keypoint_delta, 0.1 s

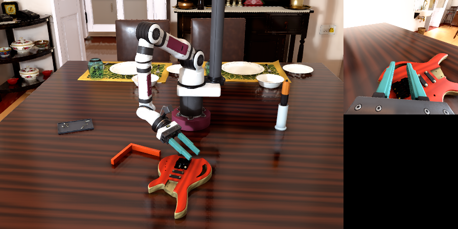R 64 635 1043, 67 37 -64, -71 8 -70, 30. Camera 1467, 0 42 91, 100 1 0

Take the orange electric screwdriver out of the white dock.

R523482503513527542499530511
